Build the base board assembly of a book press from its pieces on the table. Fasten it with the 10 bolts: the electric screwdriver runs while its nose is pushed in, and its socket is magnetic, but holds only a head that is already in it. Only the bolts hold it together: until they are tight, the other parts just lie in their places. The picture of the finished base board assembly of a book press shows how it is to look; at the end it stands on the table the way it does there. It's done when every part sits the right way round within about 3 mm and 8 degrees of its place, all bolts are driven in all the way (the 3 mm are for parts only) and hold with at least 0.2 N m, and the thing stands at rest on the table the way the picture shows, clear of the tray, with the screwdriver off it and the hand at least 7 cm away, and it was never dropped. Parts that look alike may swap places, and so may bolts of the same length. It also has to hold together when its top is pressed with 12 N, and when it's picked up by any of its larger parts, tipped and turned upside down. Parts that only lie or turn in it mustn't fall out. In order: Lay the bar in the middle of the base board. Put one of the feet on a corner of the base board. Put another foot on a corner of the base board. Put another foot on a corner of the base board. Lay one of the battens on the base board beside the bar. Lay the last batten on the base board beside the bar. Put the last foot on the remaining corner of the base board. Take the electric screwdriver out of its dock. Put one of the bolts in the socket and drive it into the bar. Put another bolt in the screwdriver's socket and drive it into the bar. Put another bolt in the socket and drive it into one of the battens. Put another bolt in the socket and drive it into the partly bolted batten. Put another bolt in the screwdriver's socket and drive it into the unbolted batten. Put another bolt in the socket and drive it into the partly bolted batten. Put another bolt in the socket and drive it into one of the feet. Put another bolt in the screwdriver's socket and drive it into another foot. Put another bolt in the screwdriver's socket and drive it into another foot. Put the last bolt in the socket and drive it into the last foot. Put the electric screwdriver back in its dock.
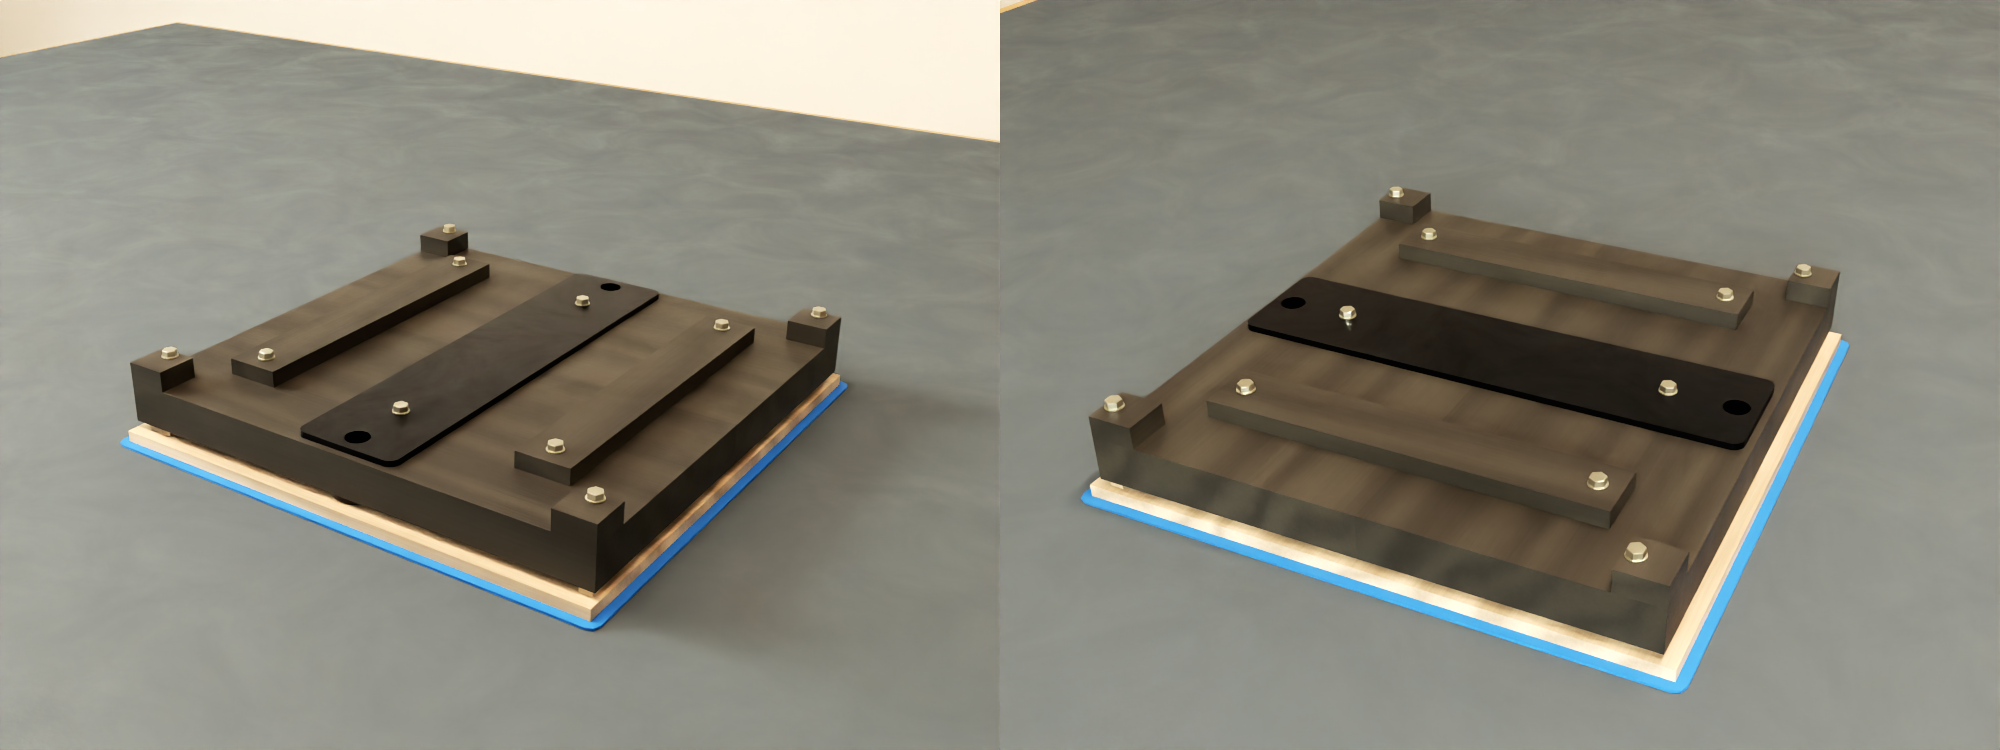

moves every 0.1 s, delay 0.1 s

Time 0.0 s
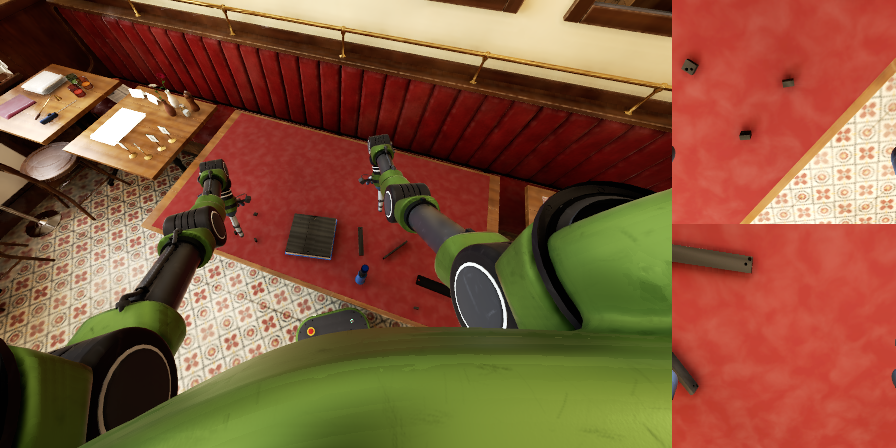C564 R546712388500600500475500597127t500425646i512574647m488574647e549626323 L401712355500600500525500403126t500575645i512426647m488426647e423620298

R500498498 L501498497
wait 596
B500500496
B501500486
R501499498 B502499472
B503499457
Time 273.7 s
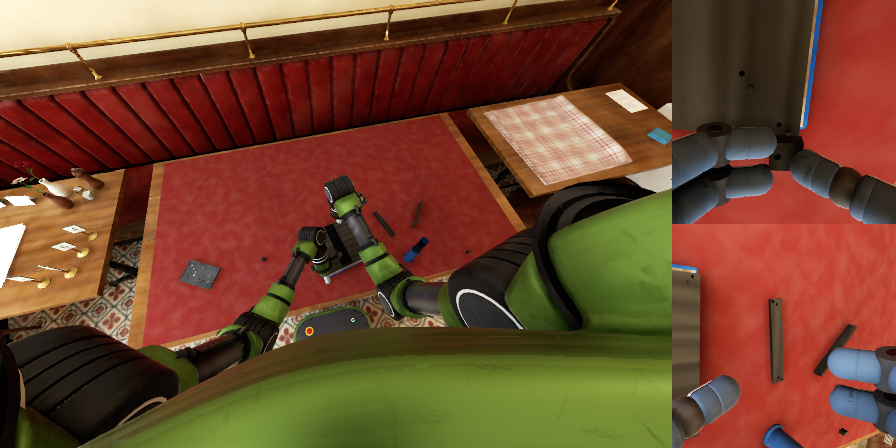C564 R522696360549576542559435549047t500468630i512531631m488532631e547655271 L490734305500600500543500410008t500512629i512487630m488487630e454655243

L507507504497499499500
L507508503
L505507502498499499500
L502505500
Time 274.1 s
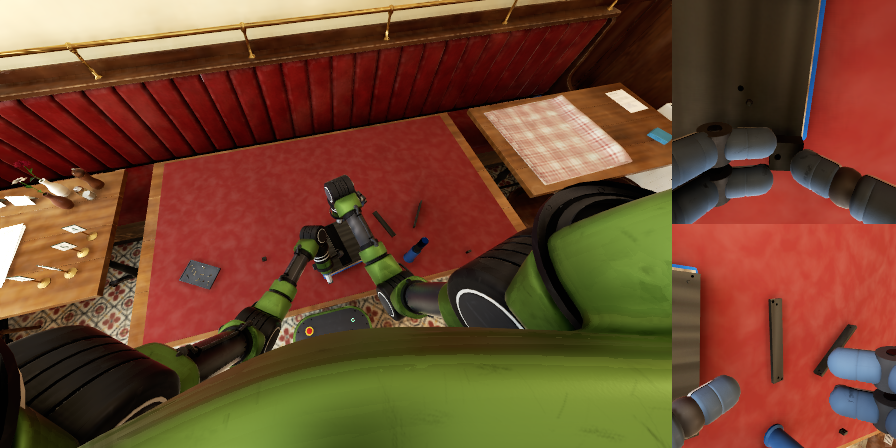C564 R522696360549576542559435549047t500468630i512531631m488532631e547655271 L492736306501600497544497410008t500512629i512487630m488487630e455654247

L501504499
hold
L500502499
hold
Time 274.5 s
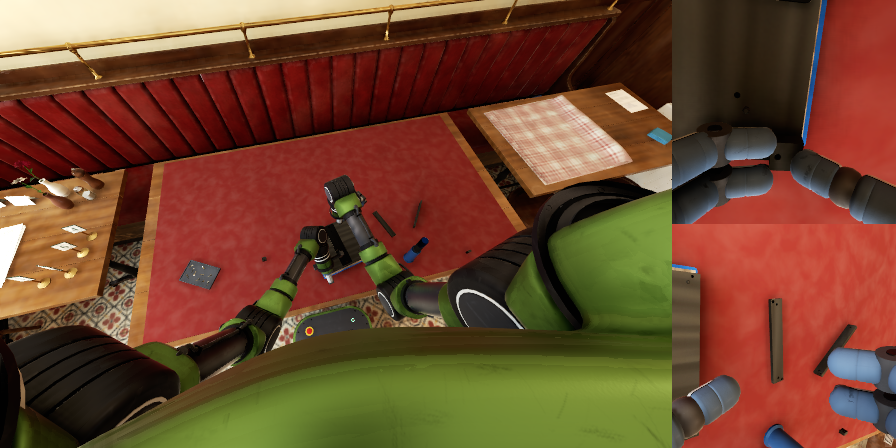C564 R522696360549576542559435549047t500468630i512531631m488532631e547655271 L492737306501600497545497411008t500512629i512487630m488487630e455654247

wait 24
L500499500t500494497i500505498m500505498
Lt500498499i500502499m500502499
Lt500501500i500499500m500499500
Lt500502500i500498500m500498500
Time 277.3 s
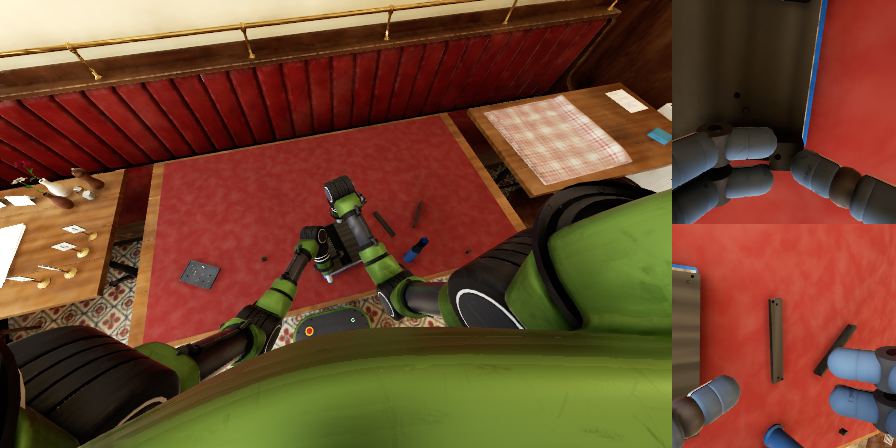C564 R522696360549576542559435549047t500468630i512531631m488532631e547655271 L492737306501600497545497411008t500512629i512487630m488487630e455654247

L500499499t500504500i500496500m500496500
Lt500506500i500494500m500494500
hold
Lt500504501
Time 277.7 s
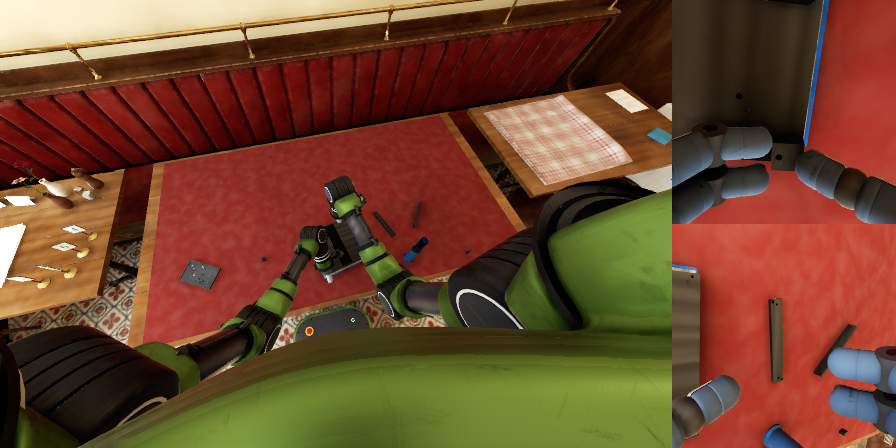C564 R522696360549576542559435549047t500468630i512531631m488532631e547655271 L492737306501600497545497411017t500517629i512483630m488483630e455654247

hold
hold
hold
L500499499
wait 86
R500498499 L498498500500499500500t500499500
R500493499 L491491502500496500500i500501500m500501500
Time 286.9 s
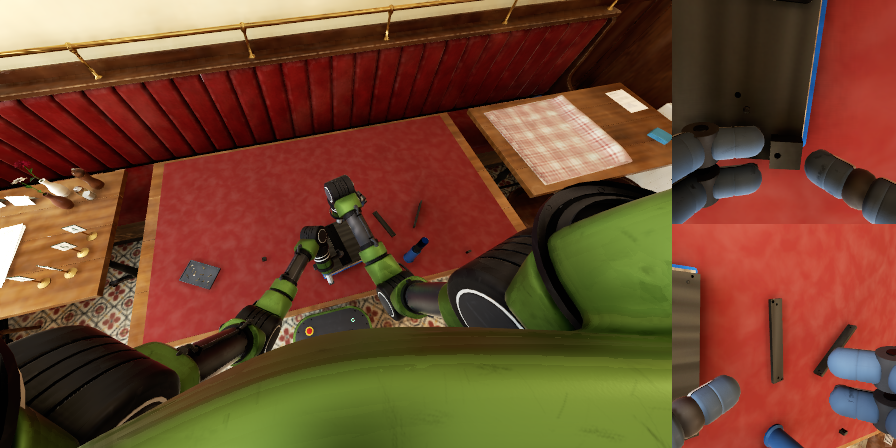C564 R522696360549576542559435549047t500468630i512531631m488532631e547655271 L492737306501600497545497411021t500520630i512481630m488481630e455654247

R500490499 L481486504500491500500
R500496500 L466486509500483501500
R500504500 L452491513501475501500
R500507499 L441495517501470501500
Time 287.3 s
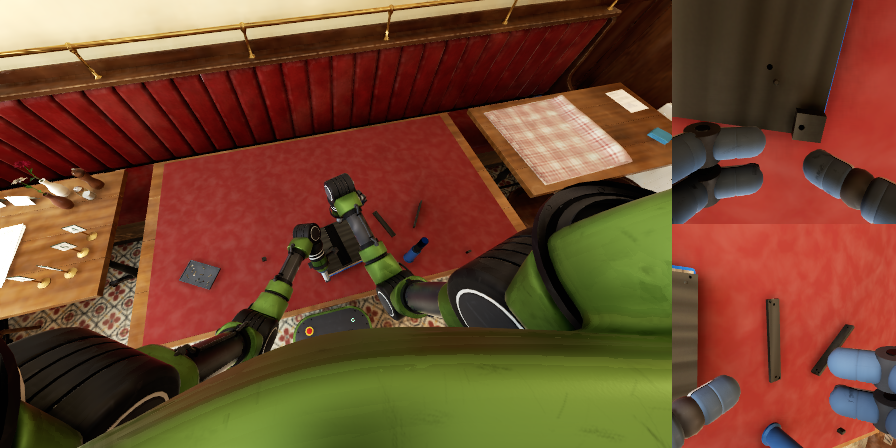C564 R522695360549576542559435549047t500468630i512531631m488532631e547655271 L484733309501600497557497418020t500519630i512482630m488482630e452655244

R500505499 L436498518501468501500
L434499518501467501500
L433500518501467501500
R500500499 L433500519501467502500
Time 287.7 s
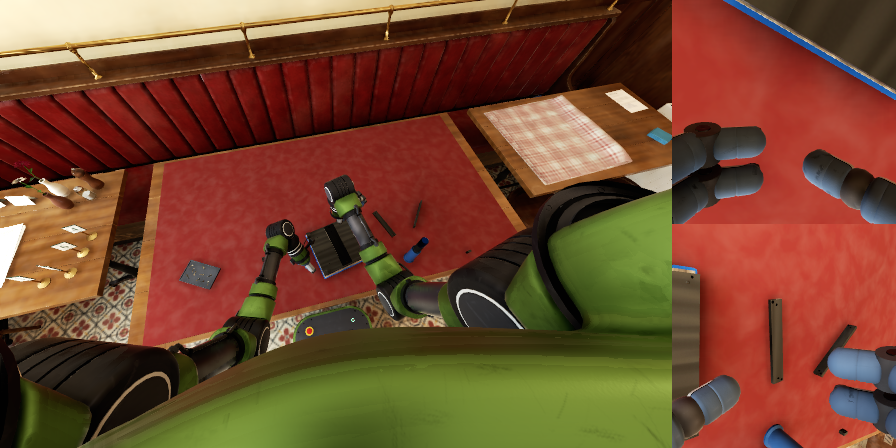C564 R522696360549576542559435549047t500468630i512531631m488532631e547655271 L464733314502600498582497442020t500519630i512482630m488482630e448655242

L433501518501467502500
L433501519501467502500
L434501518501467502500
L434500519501467502500
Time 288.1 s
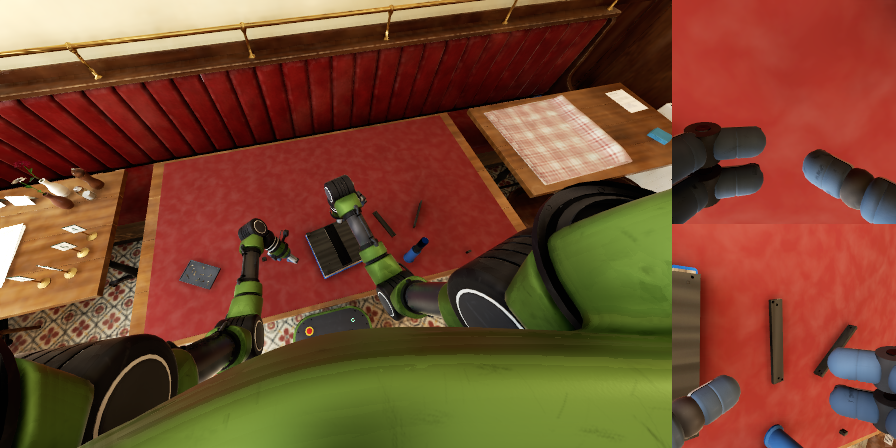C564 R522696360549576542559435549047t500468630i512531631m488532631e547655271 L446733319501600499595498470020t500519630i512482630m488482630e446655243

L437500518501469502500
L445500515501473502500
L457500512500479501500
L473500507500487501500
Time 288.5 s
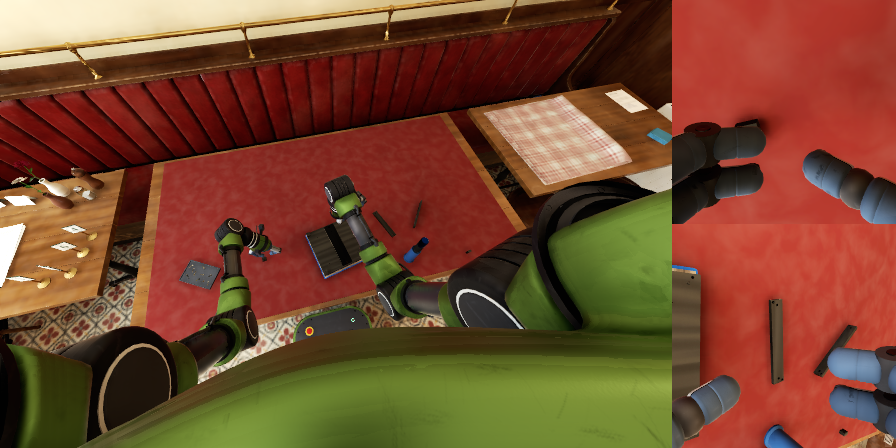C564 R522696360549576542559435549047t500468630i512531631m488532631e547655271 L426734325500600500600500504020t500519630i512482630m488482630e440654248

L486499503500493501500
L496499500
hold
hold
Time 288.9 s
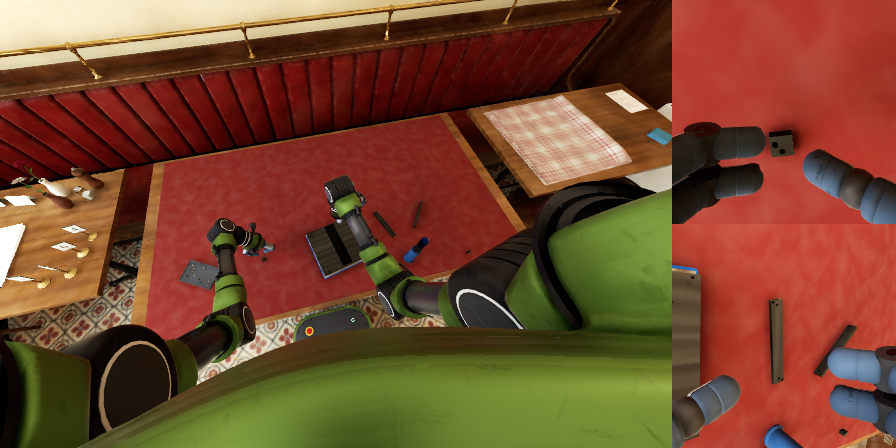C564 R522696360549576542559435549047t500468630i512531631m488532631e547655271 L422734326500600500599500510020t500519630i512482630m488482630e439654249

hold
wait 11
L500502498
L500512495
L500521491501499499500
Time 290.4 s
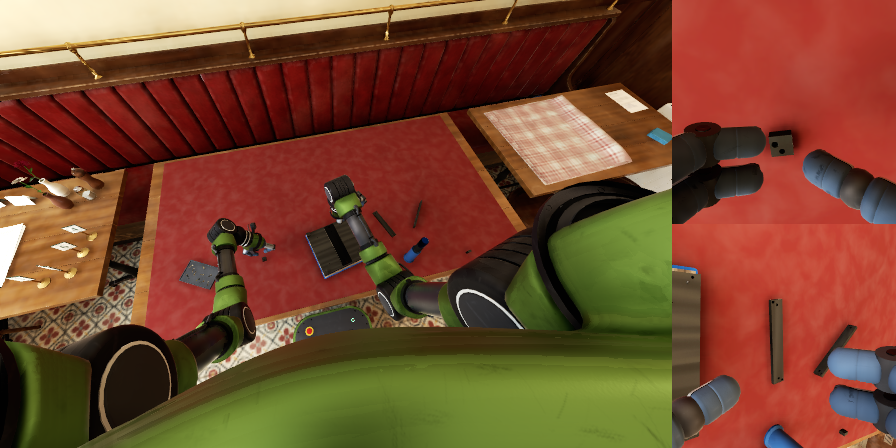C564 R522696360549576542559435549047t500468630i512531631m488532631e547655271 L422734326499600500599501510020t500519630i512482630m488482630e439654249

L501526490
L501525491
L501521495
L501516497
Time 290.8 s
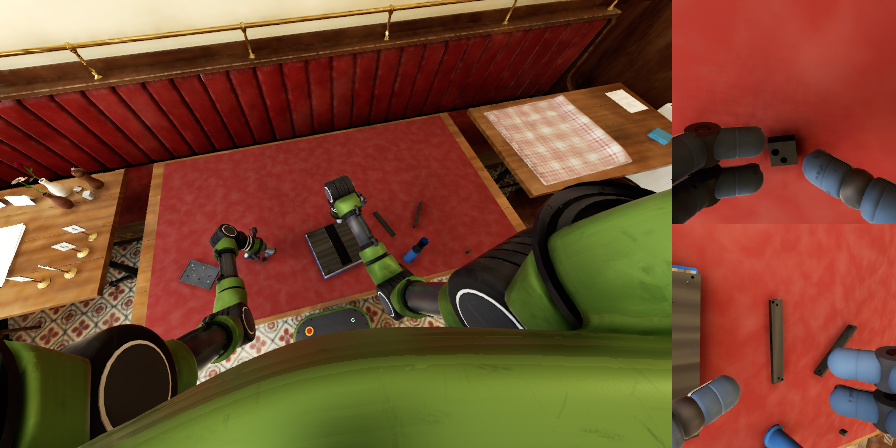C564 R522696360549576542559435549047t500468630i512531631m488532631e547655271 L422741324500600500599500511020t500519630i512482630m488482630e439654248

hold
hold
hold
Lt500495500i500505500m500505500
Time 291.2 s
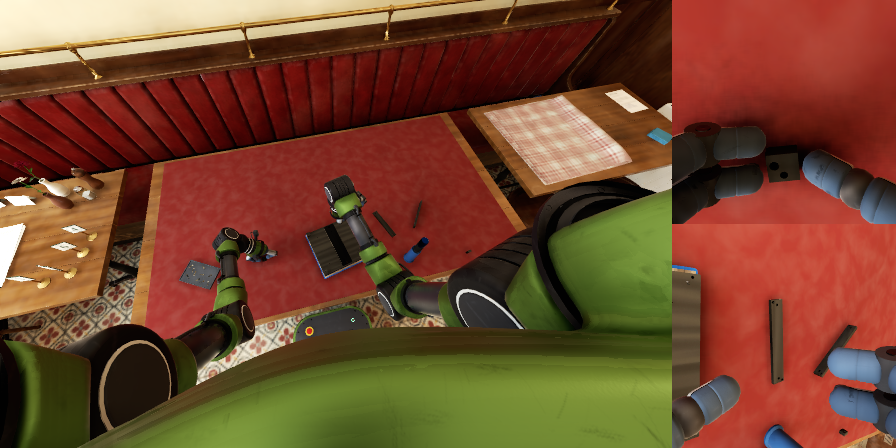C564 R522696360549576542559435549047t500468630i512531631m488532631e547655271 L423745323500600500599500511020t500519630i512482630m488482630e439653249

hold
Lt500495500i500505500m500505500
Lt500495500i500505500m500505500
Lt500500499i500505500m500499500
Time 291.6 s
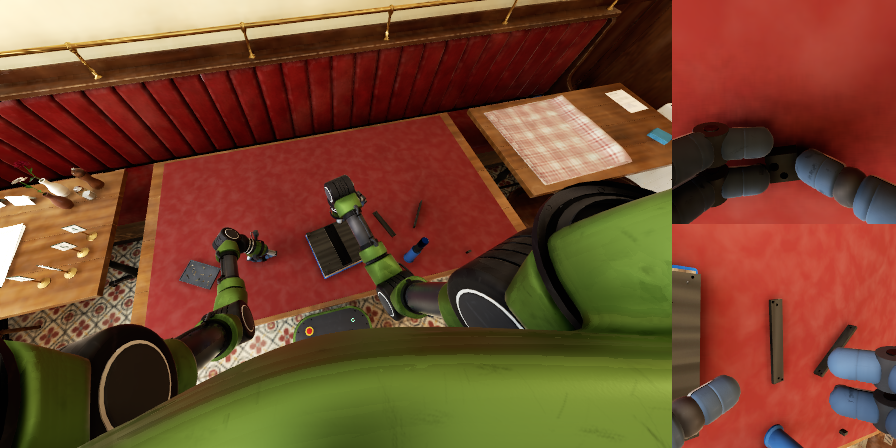C564 R522696360549576542559435549047t500468630i512531631m488532631e547655271 L423745323500600501599500511011t500514630i512487630m488486631e439653250

Lt500501500i500505500
Li500505500m500500499
Li500505500
Lt500499500i500500499
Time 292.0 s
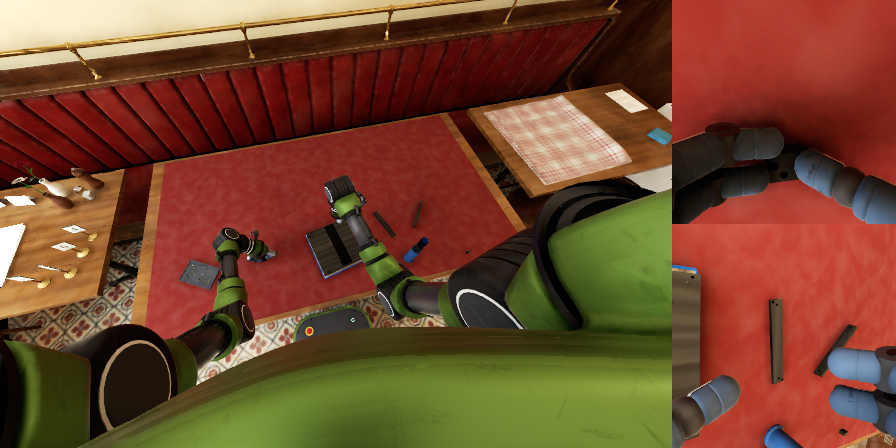C564 R522696360549576542559435549047t500468630i512531631m488532631e547655271 L423745323500600501599500511009t500515630i512492631m488485631e439654250

Lt500497498i500500499m500502499
Lt500496498i500500499m500503499
L500497499
L500494499
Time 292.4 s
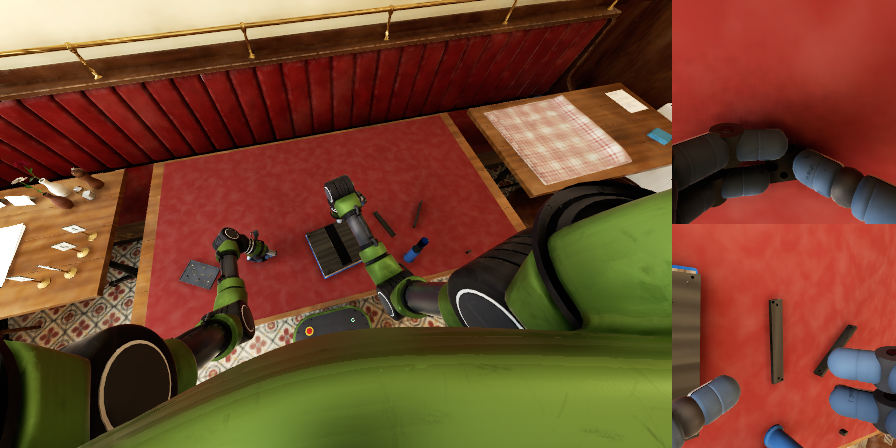C564 R522696360549576542559435549047t500468630i512531631m488532631e547655271 L423745323500600501599500511006t500513629i512493630m488486630e439654250

L500490499t500498499
L501489499t500498499i500501500m500503499
L501491500t500497499
Li500502499m500504498
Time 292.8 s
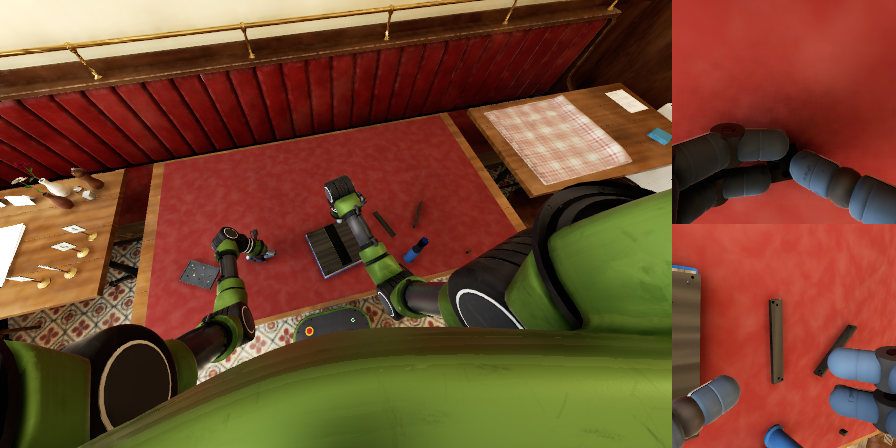C564 R522696360549576542559435549047t500468630i512531631m488532631e547655271 L423742323500600501599500511005t500512628i512494630m488486630e439654248

Lt500496498i500502499m500505498
Li500502499
L500499499t500496498
hold
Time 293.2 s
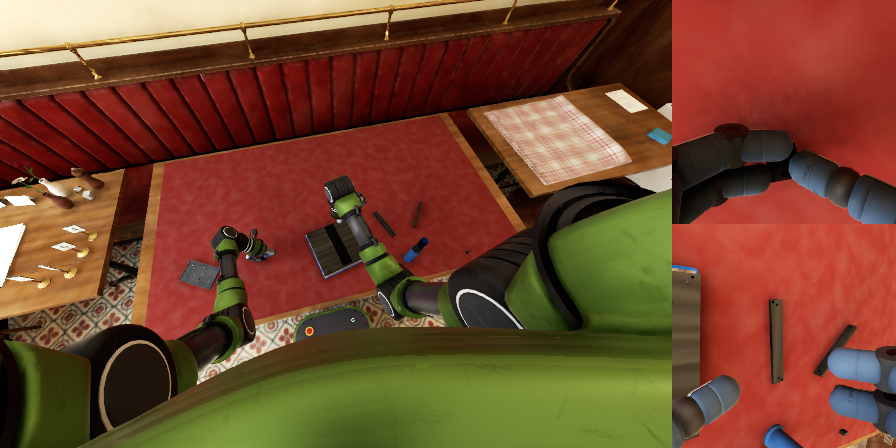C564 R522696360549576542559435549047t500468630i512531631m488532631e547655271 L423742323500600501599500511003t500511628i512496629m488486631e439654248

Lt500496498
L501499498506500502500i500501500
L501499497514500505500m500506497
L502499496522500507500
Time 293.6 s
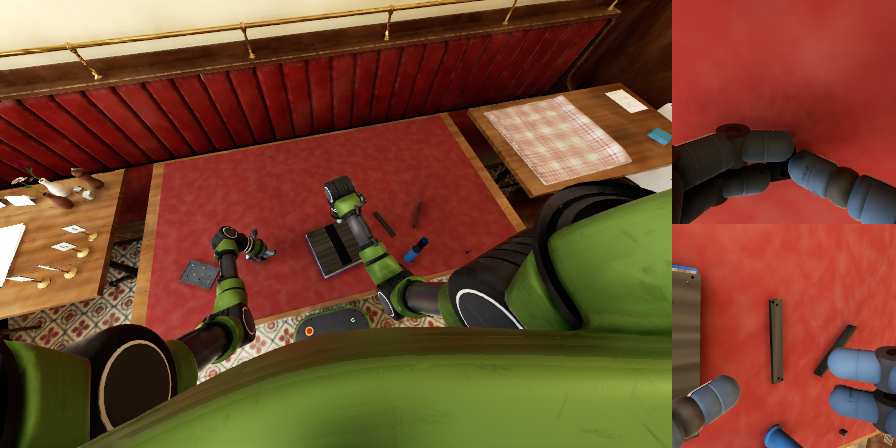C564 R522696360549576542559435549047t500468630i512531631m488532631e547655271 L423741323500600501599500511003t500511628i512496629m488486631e439654248

L502498496529500509500
L502498495532500510500t500496498
L501498495534500511500
L501498495534500511500
